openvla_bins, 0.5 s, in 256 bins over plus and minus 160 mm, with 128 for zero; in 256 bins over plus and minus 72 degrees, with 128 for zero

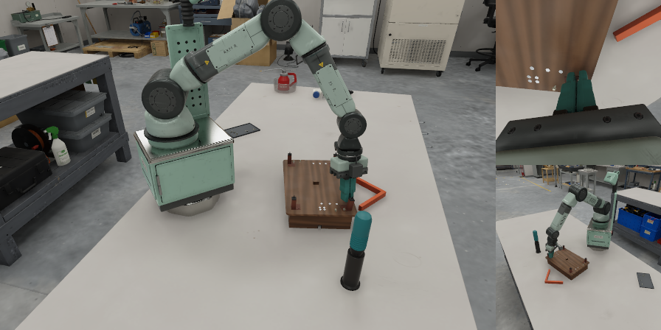R 294 93 998, 6 93 36, 96 -15 24, 6. Camera 697, -2 -85 -52

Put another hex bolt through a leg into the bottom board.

128 131 128 129 128 128 0
